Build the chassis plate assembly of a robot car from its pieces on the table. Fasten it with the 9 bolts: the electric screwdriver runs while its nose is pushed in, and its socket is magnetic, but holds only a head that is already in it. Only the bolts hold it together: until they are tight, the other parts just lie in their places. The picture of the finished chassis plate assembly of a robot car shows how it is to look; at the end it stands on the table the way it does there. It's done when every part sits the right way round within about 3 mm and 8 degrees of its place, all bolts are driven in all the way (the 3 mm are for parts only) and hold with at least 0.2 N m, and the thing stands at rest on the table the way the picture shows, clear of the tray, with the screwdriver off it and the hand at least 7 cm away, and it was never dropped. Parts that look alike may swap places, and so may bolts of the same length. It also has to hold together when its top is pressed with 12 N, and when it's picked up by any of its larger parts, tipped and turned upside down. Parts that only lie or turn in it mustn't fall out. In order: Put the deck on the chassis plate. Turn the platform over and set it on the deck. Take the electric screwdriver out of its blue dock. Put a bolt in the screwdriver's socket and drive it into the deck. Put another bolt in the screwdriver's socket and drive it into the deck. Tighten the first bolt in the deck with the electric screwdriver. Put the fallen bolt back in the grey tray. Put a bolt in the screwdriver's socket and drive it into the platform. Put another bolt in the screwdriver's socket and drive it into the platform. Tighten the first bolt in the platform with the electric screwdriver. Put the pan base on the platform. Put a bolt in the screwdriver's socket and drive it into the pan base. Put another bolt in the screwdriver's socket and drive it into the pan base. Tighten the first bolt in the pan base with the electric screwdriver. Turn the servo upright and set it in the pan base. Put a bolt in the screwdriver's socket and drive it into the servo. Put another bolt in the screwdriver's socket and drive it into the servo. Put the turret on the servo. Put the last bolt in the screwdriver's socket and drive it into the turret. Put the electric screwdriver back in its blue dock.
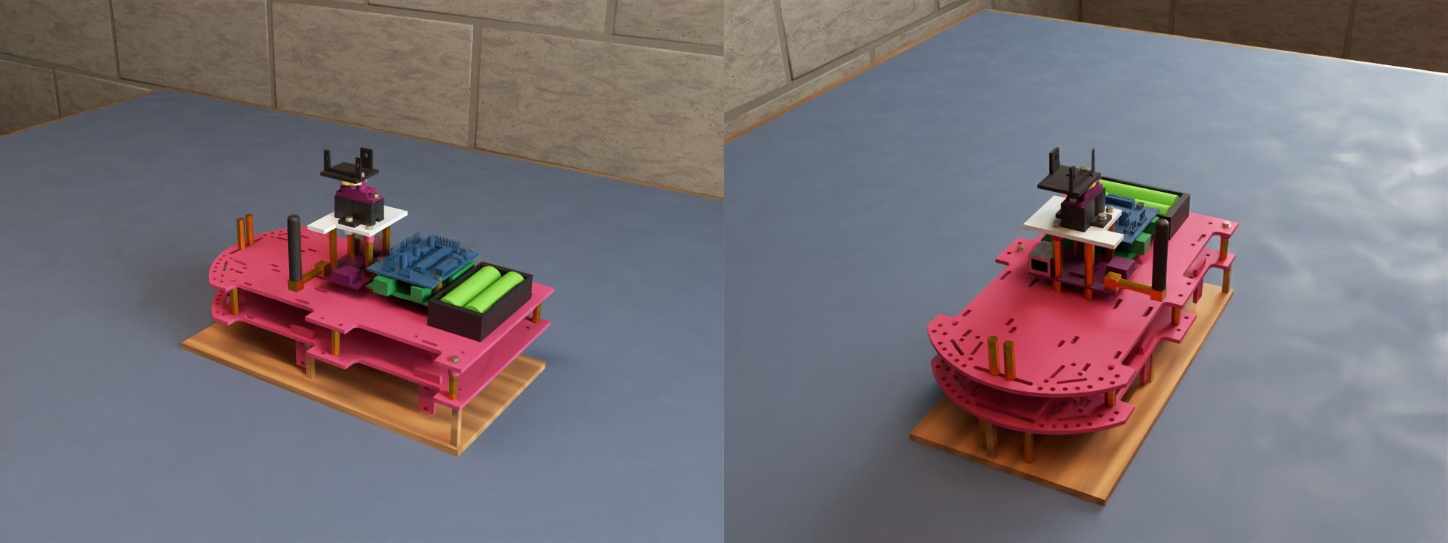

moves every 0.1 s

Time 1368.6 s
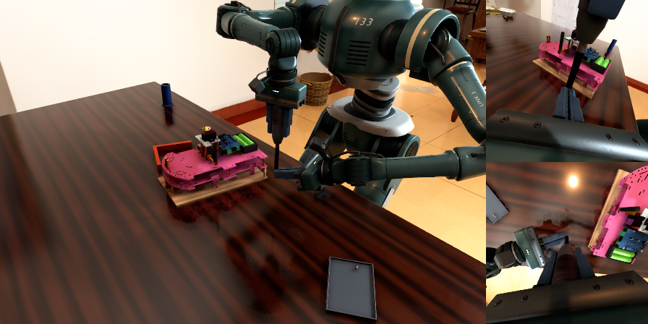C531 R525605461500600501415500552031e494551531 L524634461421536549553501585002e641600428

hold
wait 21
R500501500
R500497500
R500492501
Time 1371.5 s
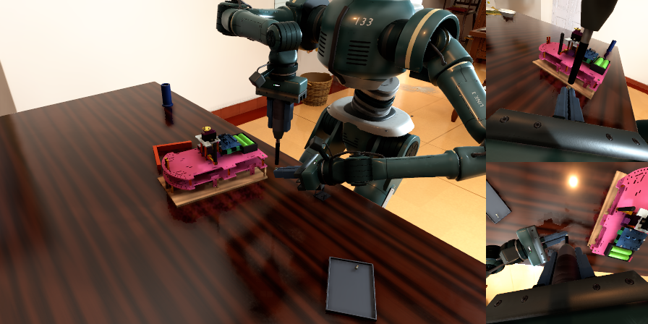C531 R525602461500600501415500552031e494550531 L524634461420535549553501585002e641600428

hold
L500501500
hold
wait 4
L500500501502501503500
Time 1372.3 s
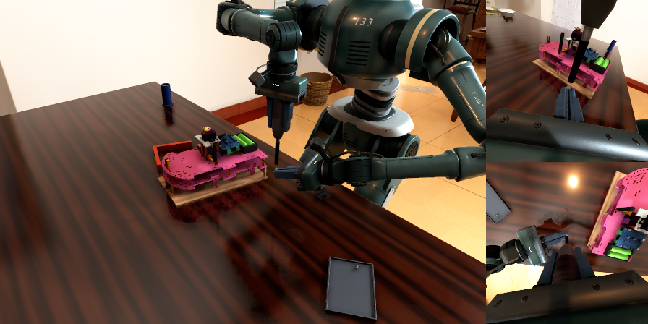C531 R525601461500600501415500552031e494549531 L524634461420535550553501585002e641600428

L499499501505501508500
L498499501509500513500
L499499501510499516500
L500500501510499516500
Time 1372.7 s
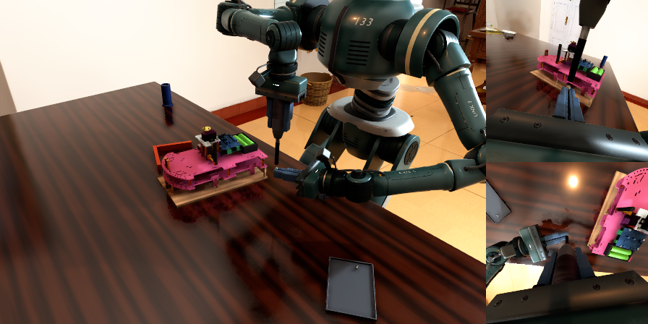C531 R525601461500600501415500552031e494549531 L524634462416512553553500585002e643612437

L500500500507500512500
L499499500504500508500
hold
L500500500
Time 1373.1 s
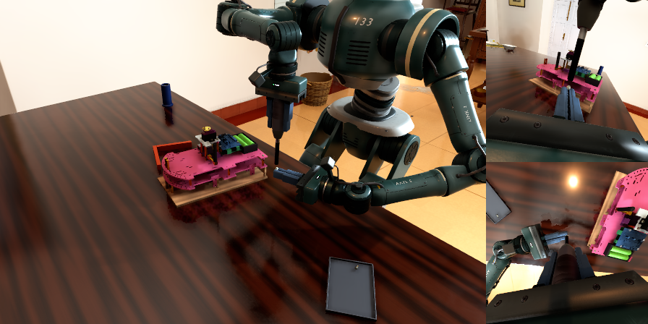C531 R525601461500600501415500552031e494549531 L523634462415501553553501585002e643619445

hold
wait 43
R500503500
R500507500
R500508500
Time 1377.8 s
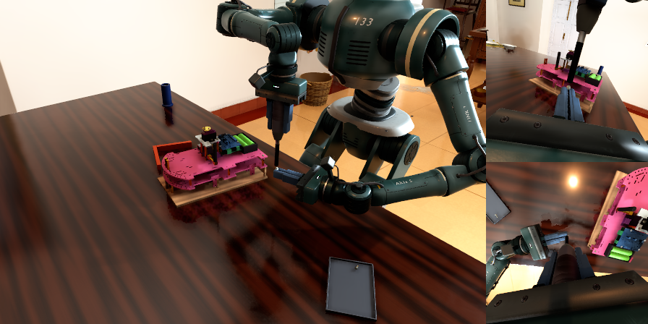C531 R525603461500600501415500552031e494550531 L523634462415501553553501585002e643619445

R501508500
R501507501
R500507501
hold
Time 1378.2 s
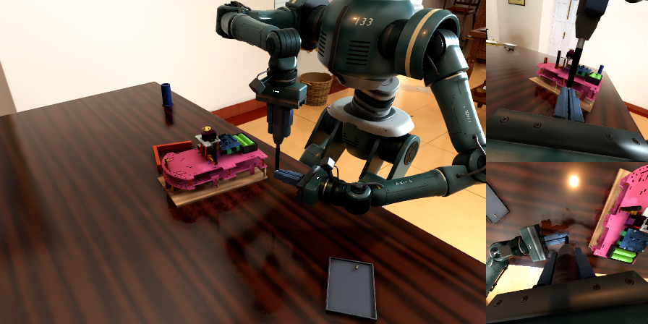C531 R525606461501600500415501552031e494552531 L523634462415502553553501585002e643619445

hold
hold
R499504501
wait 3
R499504500
hold
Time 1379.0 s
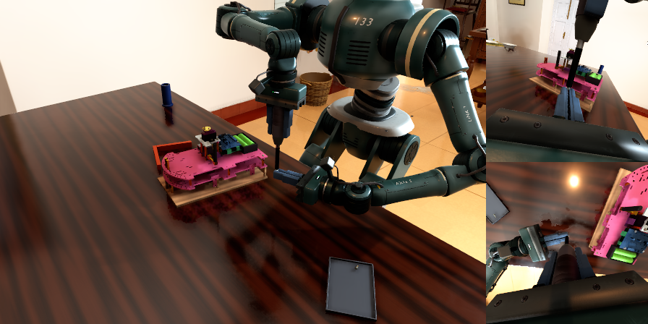C531 R525606461501600501415501552031e494552531 L523634461415502553553501585002e643619445

R500505501
hold
hold
hold
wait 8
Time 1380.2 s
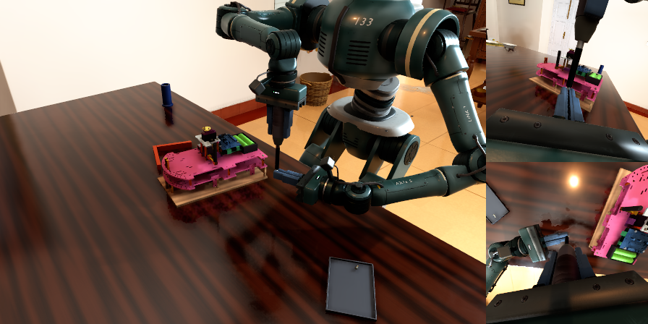C531 R525606461501600500415500552031e494552531 L523634461415502553553501585002e643619445

R499501501
R499499501
hold
R500502500
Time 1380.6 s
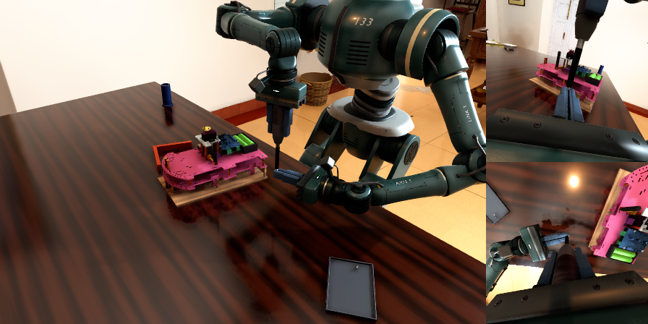C531 R525605461501600500415501552031e494551531 L523634462415502553553501585002e643619445

hold
hold
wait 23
R500503501
R500504501
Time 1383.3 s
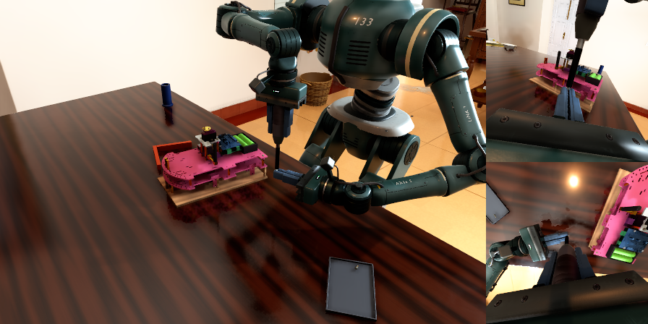C531 R525605461501600501415500552031e494551531 L523634462415502553553501585002e643619445

hold
R499504501
hold
hold
R500504500
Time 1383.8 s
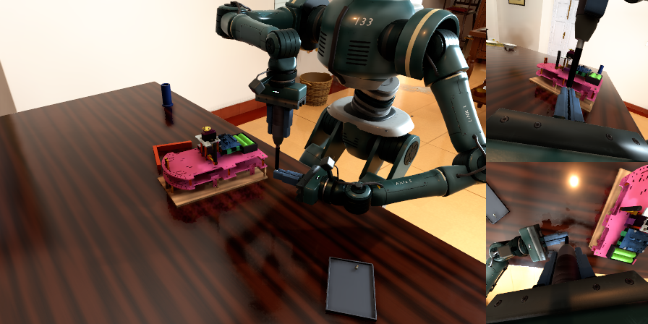C531 R525606461501600500415501552031e494552531 L523634462415502553553501585002e643619445

hold
hold
R499504501
hold
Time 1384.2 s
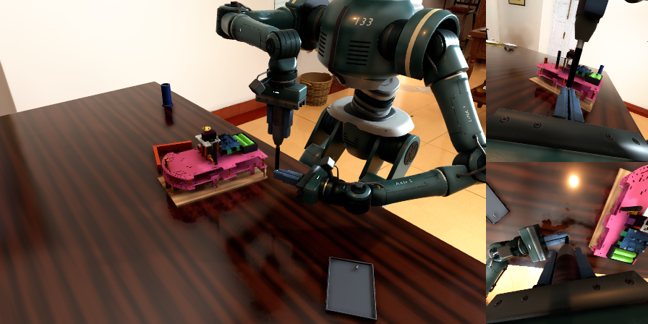C531 R525606461501600501415500552031e494552531 L523634461415502553553501585002e643619445

hold
R500504501
hold
hold
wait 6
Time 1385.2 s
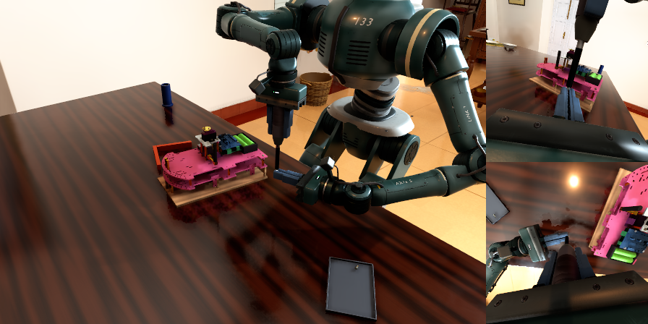C531 R525606461501600500415500552031e494552531 L523634462415502553553501585002e643619445

R500501501
R500499500
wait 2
R500502501
hold
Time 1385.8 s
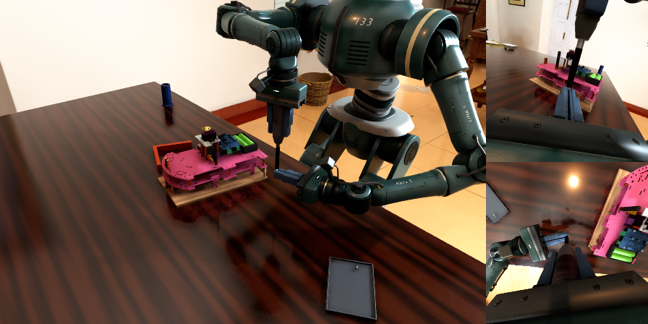C531 R525605461501600501415500552031e494551531 L523634462415502553553501585002e643619445

hold
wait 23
R499500501
R499496501
R499492501
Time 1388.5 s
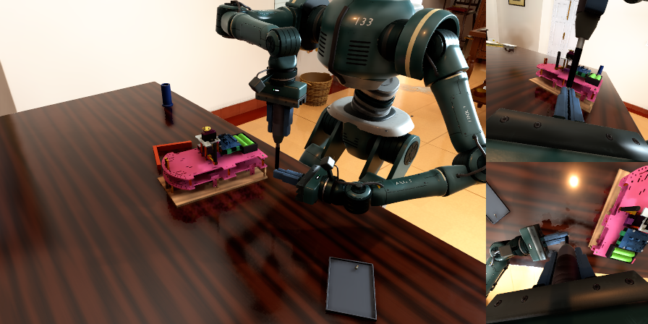C531 R525604461501600501415500552031e494551531 L523633462415501553553501585002e642619445

R500490500
R501491500
R500495500
R500497500
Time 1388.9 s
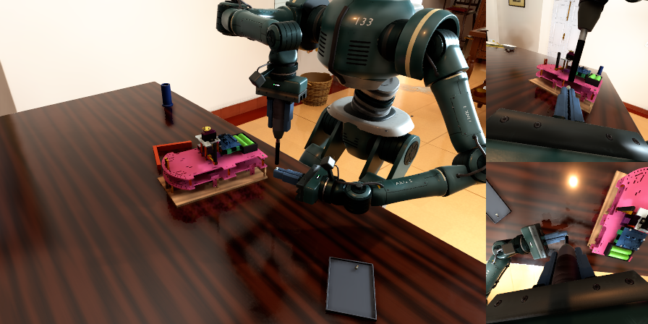C531 R525601461500600501415500552031e494549531 L523633461415501553553501585002e643619445

hold
hold
hold
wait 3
L500500500500500499500
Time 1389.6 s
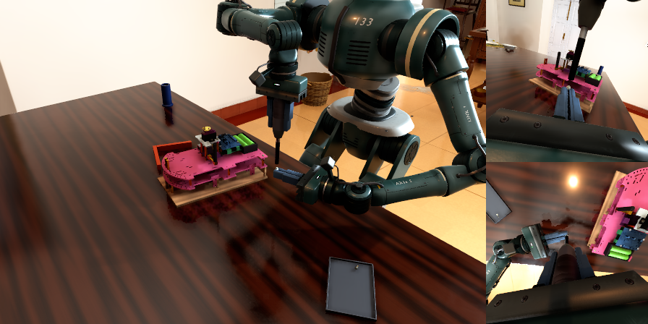C531 R525601461500600501415500552031e494549531 L523634462415501553553501585002e643619445

L500500500497500495500
L501500500494500490500
L501500499492500487500
L502500499491500485500
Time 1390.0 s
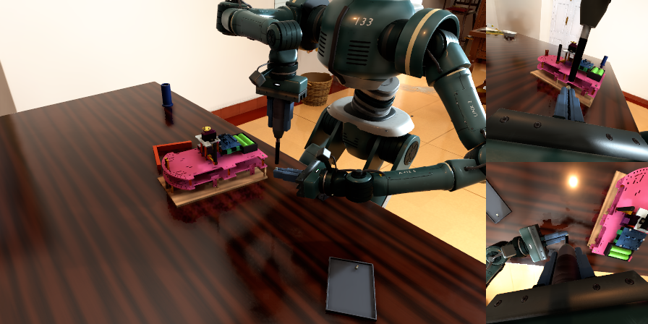C531 R525601461500600501415500552031e494549531 L524634461417519552553500585002e643612438

L502500499492500487500
L502500499494500491500
hold
hold
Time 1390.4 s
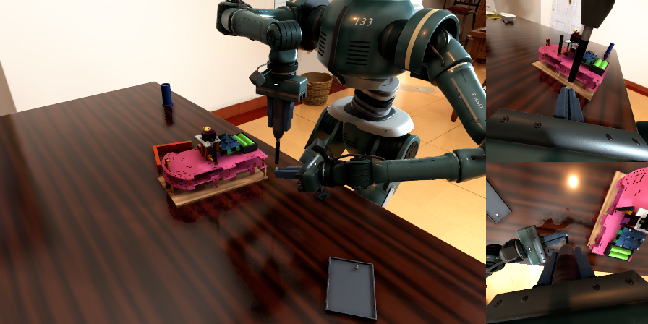C531 R525601461500600501415500552031e494549531 L524634461420532550553501585002e642602429

L500500500500500499500
hold
hold
hold
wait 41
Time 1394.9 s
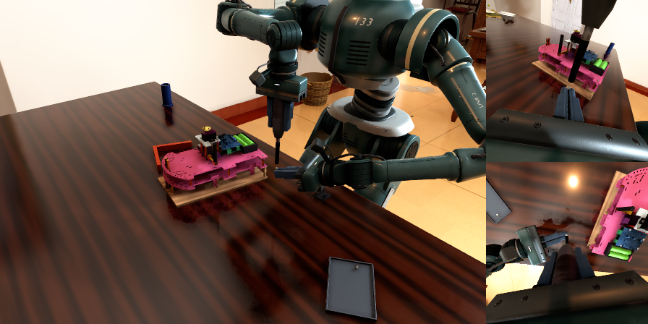C531 R525601461500600501415500552031e494549531 L524634461420532550553500585002e642601429

R500502500
R499506500
R499509500
R499509500
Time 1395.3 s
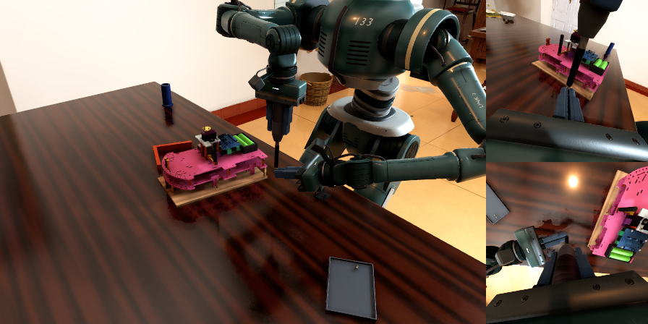C531 R525604461500600501415500552031e494551531 L524634461420532550553500585002e642601429

R500508500 L500499500
R500507500 L500498500
hold
hold
hold
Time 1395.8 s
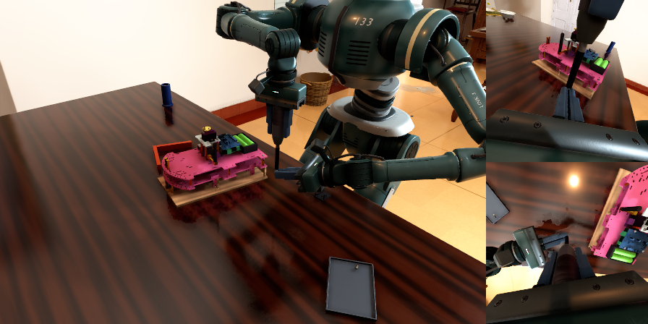C531 R525606461501600501415501552031e494552531 L524634461420533550553500585002e642601429

R499504500
R499505500
hold
R500504501
hold
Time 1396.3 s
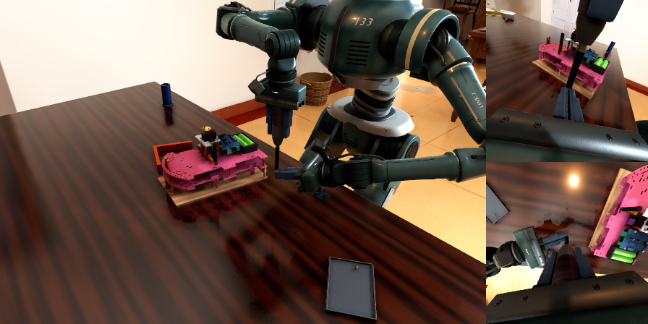C531 R525606461501600501415500552031e494552531 L524634461420533550553500585002e642601429

R500504500
R500505500
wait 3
R500504500
hold
hold
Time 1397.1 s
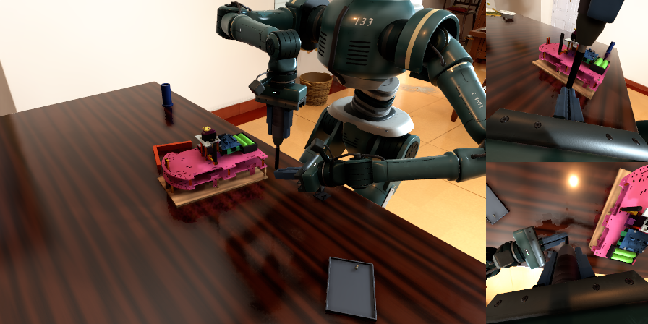C531 R525606461501600501415500552031e494552531 L524634461420533550553500585002e642601429

hold
Re499507500
hold
hold
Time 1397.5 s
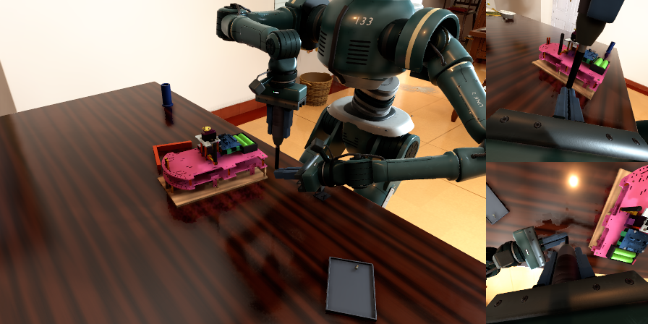C531 R525606461501600501415500552031e494553531 L524634461420533550553500585002e642601429

hold
R500503500
R500500500
R500500500
hold
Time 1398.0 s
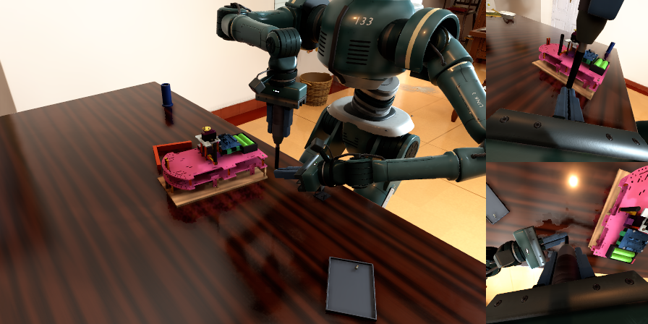C531 R525605461501600501415500552031e494553531 L524634461420533550553500585002e642601429

hold
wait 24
R500503501
R500504501
hold
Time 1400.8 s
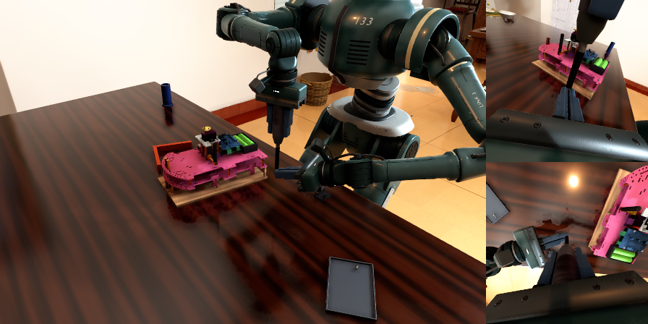C531 R525605461501600501415500552031e494553531 L524634461420533550553500585002e642601429

R500504500
R500505500
hold
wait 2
R500505500
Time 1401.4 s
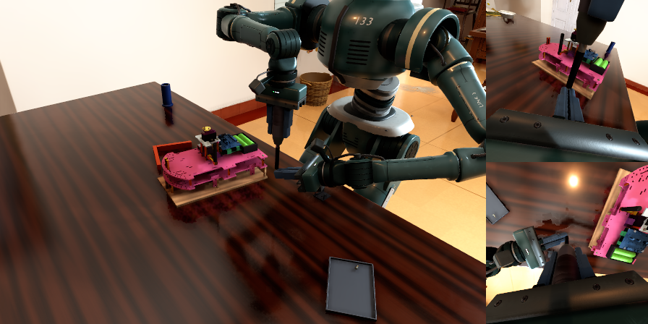C531 R525606461501600501415500552031e494553531 L524634461420533550553500585002e642601429

hold
hold
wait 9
R500503501
R500500501
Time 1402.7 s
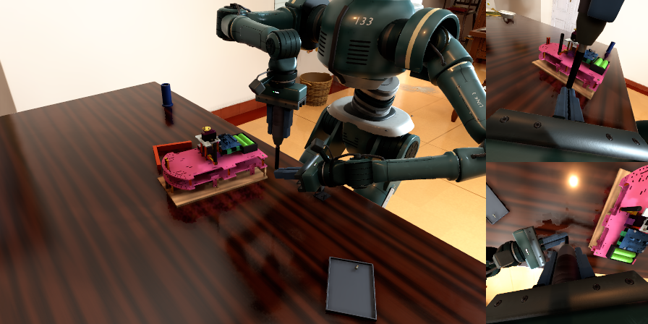C531 R525606461501600501415500552031e494553531 L524634461420533550553500585002e642601429

R500499501
hold
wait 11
R500502500
hold
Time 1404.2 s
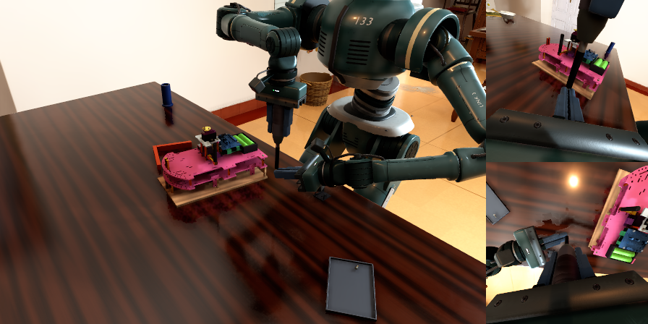C531 R525605461501600501415500552031e494553531 L524634461420533550553500585002e642601429

hold
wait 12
R500497500
R500492500
R500490500
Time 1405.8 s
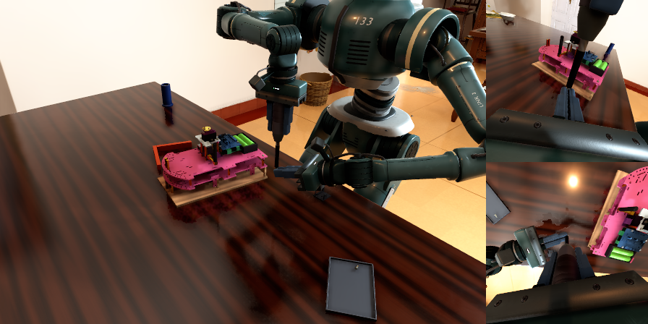C531 R525603461500600501415500552031e494552531 L524633461420532550553500585002e642601429

R500490500 L501502500500500500500
hold
R500497500
hold
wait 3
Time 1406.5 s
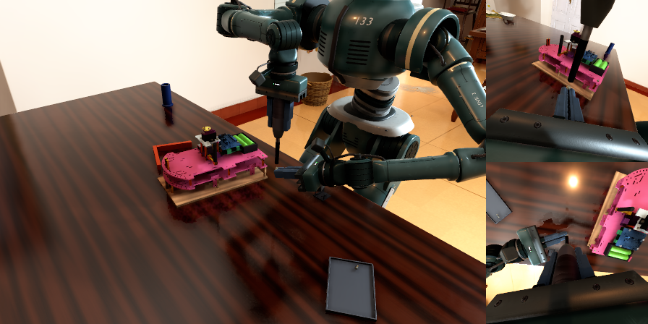C531 R525601461500600501415500552031e494550531 L524633461420532550553500585002e642601429

hold
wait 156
L501500500
L507497496
L515494490
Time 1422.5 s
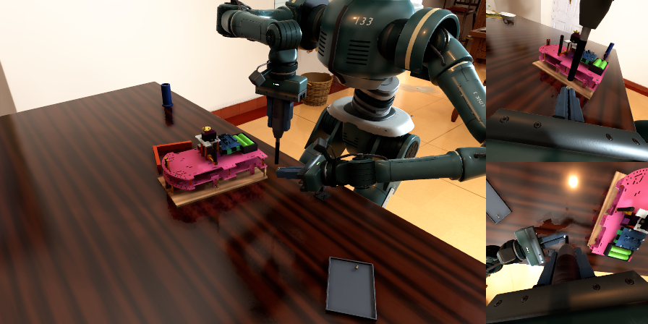C531 R525601461500600501415500552031e494551531 L526633460420532550553500585002e643601429

L520496483497500497500
L520500477492500493500
L517506470486501488500
L516511463481501483500
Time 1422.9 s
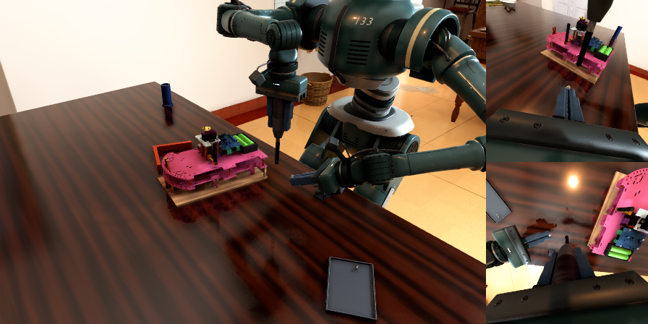C531 R525601461500600501415500552031e494551531 L534634449425550545554506584002e648591426

L516514459479501481500
L516514457479501480500
L516514457479502479500
L516513456479502478500
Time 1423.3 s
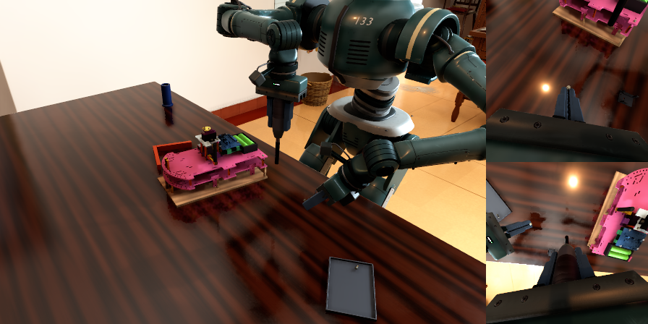C531 R525601461500600501415500552031e494550531 L541639430446580525559515579002e646583421

L517512457480503478500
L517511457480504478500
L517511458481505477500
L517510458482505476500
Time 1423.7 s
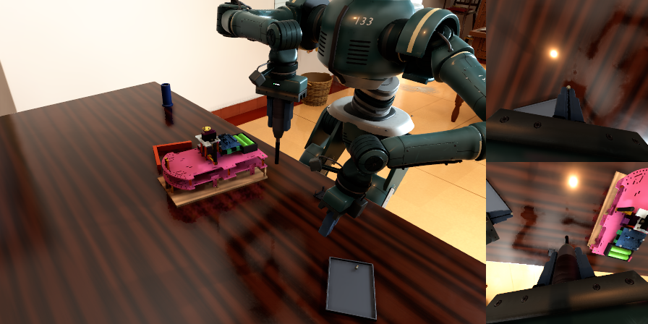C531 R525601461500600501415500552031e494550531 L549644411477597502569515571002e637582419

L517509458483505476500
L517509459483505476500
L517508461484505477500
L515508464487504478500
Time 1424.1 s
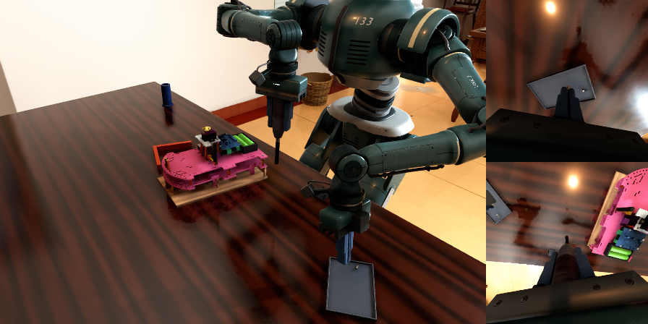C531 R525601461500600501415500552031e494550531 L556647394511597479577506564002e625582418

L511510473490503483500
L507513482493503488500
L504514492497502494500
L501514498
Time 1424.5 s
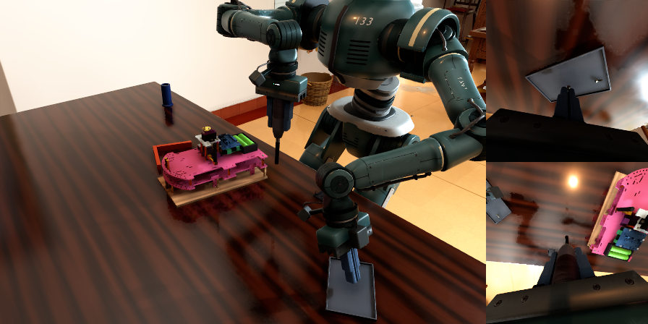C531 R525601461500600501415500552031e494550531 L559652387525592470579499562002e618584418

L500510500
L499504501500501500500
hold
hold
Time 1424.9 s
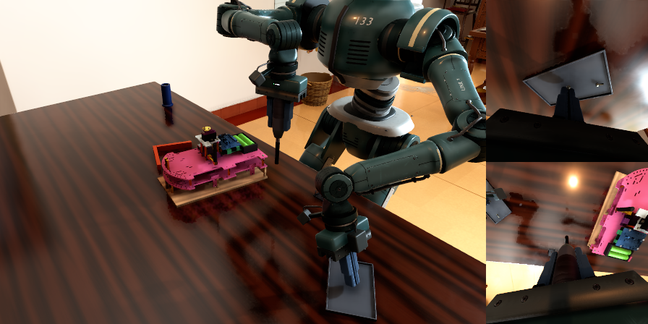C531 R525601461500600501415500552031e494550531 L559654387524592470579499561002e617585419

hold
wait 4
L500502500
L500503500
L500504500
